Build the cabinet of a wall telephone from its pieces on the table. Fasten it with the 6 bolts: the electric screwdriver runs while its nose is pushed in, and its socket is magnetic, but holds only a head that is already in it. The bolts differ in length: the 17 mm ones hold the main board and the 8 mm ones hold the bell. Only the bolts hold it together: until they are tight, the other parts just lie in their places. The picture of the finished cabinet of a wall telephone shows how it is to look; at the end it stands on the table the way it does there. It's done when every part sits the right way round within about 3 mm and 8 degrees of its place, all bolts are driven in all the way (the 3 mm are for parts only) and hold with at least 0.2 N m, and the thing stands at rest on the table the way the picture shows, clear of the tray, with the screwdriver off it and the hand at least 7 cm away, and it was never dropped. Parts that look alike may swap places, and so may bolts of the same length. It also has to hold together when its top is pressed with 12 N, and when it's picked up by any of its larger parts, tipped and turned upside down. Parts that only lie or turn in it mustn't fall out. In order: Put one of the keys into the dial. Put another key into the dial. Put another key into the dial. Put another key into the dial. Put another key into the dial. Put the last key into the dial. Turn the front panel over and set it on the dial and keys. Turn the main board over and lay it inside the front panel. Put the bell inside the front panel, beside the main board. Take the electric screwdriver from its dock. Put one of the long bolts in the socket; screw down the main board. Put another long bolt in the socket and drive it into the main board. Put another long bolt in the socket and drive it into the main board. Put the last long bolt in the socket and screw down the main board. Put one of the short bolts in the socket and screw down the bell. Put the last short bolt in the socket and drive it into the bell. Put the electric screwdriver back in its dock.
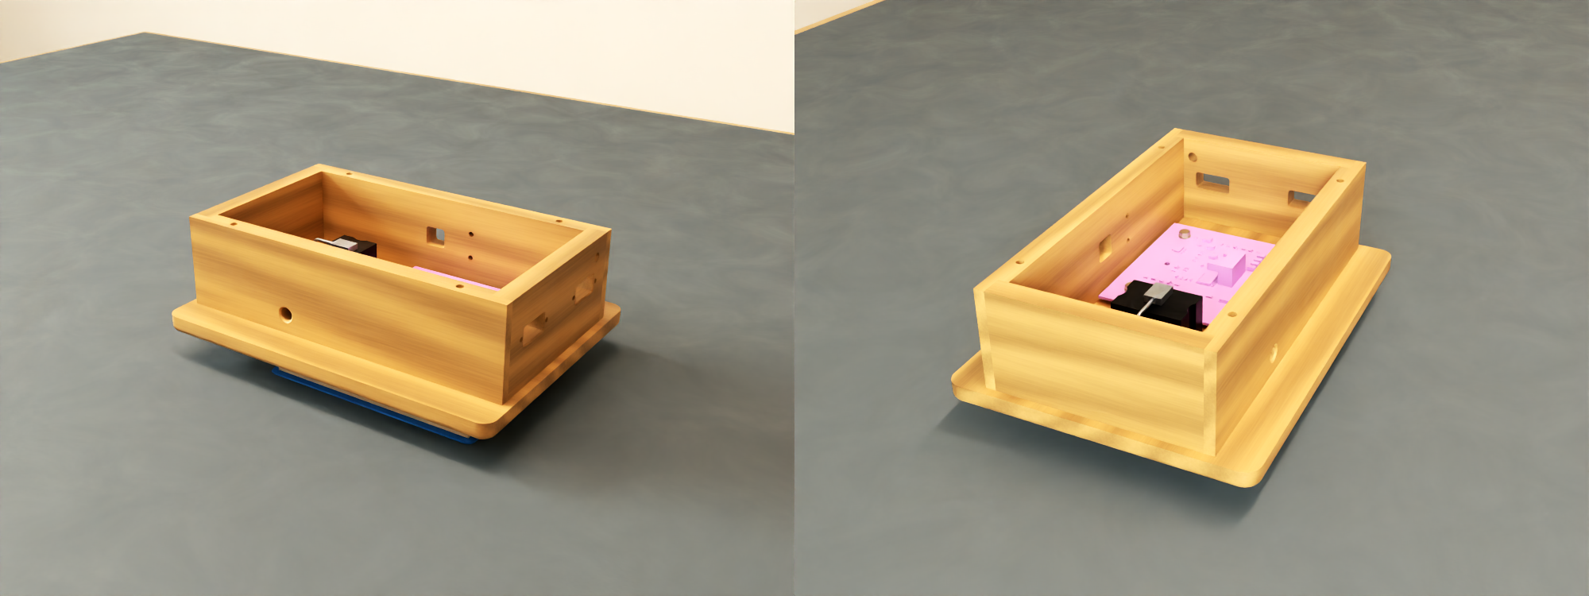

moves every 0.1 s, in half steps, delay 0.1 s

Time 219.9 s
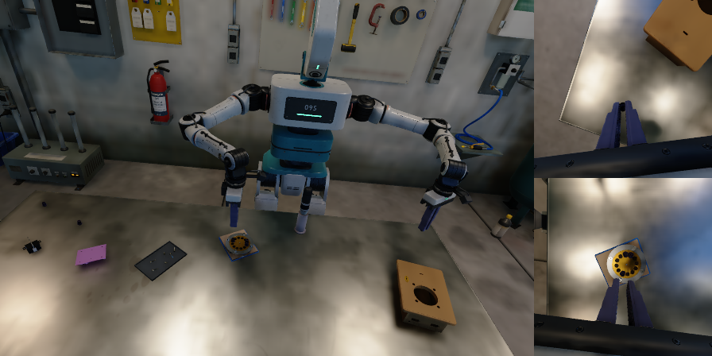C534 R486687449501600499498499400015e440625508 L667687460500600501413501450010e686617532

R500496500
hold
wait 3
R498500501 L498500497 B500500497
R493500504 L493500493 B500500491
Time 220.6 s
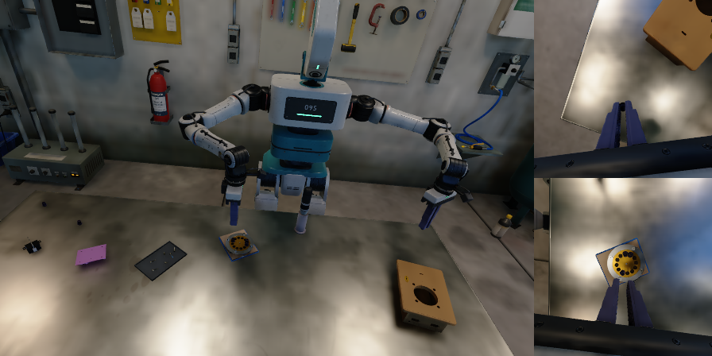C534 R486686449500600499498499400015e440625508 L667686460500600501413501450010e686617533

R484502508500504500500 L487500487500502500500 B500500484
R477502512500506500500 L481500481500506500500 B500500478
R475500513500506500500 L477498479499506498500 B500500472
R476500515502506499500 L474498478499506498500 B500500465
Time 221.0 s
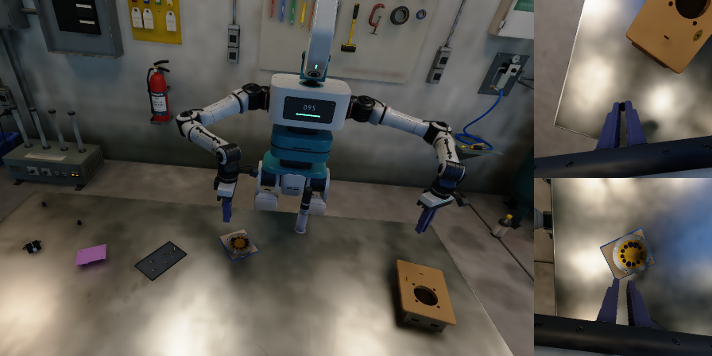C534 R477686454500600499491499400015e435625516 L659686453500600501410500456010e683618524

R476500515502506499500 L474500478500506500500 B500500459
R477500517500506500500 L475500480500506500500 B500500453
R480500517 L476500485 B500500448
R480500517500504500500 L475500487500504500500 B500500443
